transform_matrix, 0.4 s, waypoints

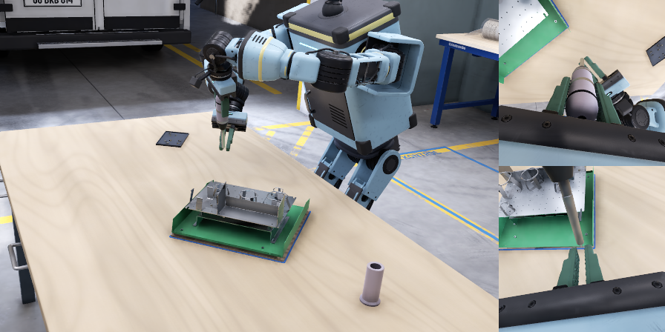R 493 62 895, 44 62 -65, 83 -56 2, 11. L 537 123 1043, -23 -30 -93, 0 -95 31, 36. Base. Camera 1231 1580 1546, -44 -81 -39, -89 46 6
right matrix: 0.353 0.827 0.438 0.493 0.548 -0.562 0.620 0.062 0.759 0.021 -0.651 0.895; gripper: 0.011
left matrix: 0.974 0.004 -0.226 0.537 -0.066 -0.951 -0.301 0.123 -0.216 0.308 -0.927 1.043; gripper: 0.036
base: 0.000 0.000 0.000

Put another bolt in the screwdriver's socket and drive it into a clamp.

right matrix: 0.185 0.926 0.328 0.496 0.836 -0.324 0.444 -0.082 0.517 0.192 -0.834 0.876; gripper: 0.009
left matrix: 0.995 -0.004 -0.098 0.540 -0.015 -0.993 -0.121 0.263 -0.097 0.122 -0.988 1.047; gripper: 0.000
